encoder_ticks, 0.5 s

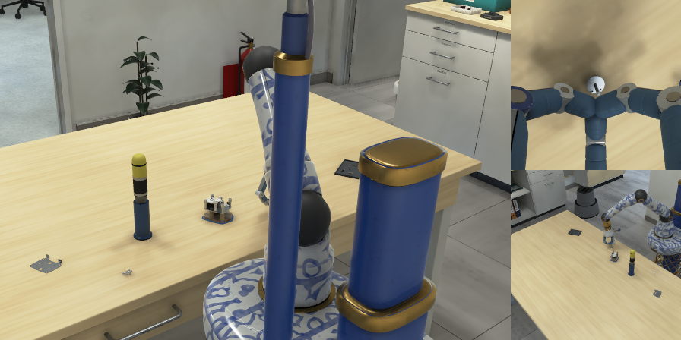R joints 16 43 -29 98 32 57 -88, 438 -244 32, -4 20 -98, 89 45 6, 0, tips 0 -8 128, 6 3 127, -6 3 127. Torso joints 455. Base. Camera -746 758 884, 71 -56 -43, -61 -79 3
2235,2537,1722,3164,2413,2697,1045,0,0,-8,128,6,3,127,-6,3,127,455,0,0,2048

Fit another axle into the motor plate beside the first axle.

2241,2545,1726,3157,2415,2703,1043,11,0,-13,133,11,7,132,-12,6,132,455,0,0,2048
